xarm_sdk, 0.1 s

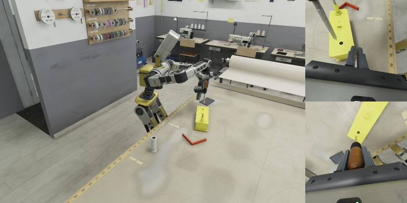R 469 -35 295, 7 4 -100, -64 -76 -8, 33. L 418 25 142, 0 -80 -60, -95 18 -25, 7. Base. Camera 639 -1623 982, -33 81 -48, 93 38 1
right.set_servo_cartesian([468.6, -34.7, 295.0, -175.6, -1.5, -40.1])
right.set_gripper_position(254)
left.set_servo_cartesian([417.8, 25.2, 142.0, -157.8, -49.3, -118.1])
left.set_gripper_position(55)
base.move(0.0, 0.0, 0.0)

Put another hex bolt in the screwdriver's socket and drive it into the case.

right.set_servo_cartesian([492.6, -6.6, 282.0, -173.3, -2.4, -40.1])
right.set_gripper_position(0)
left.set_servo_cartesian([436.6, 75.8, 133.4, -158.4, -38.8, -122.2])
left.set_gripper_position(66)
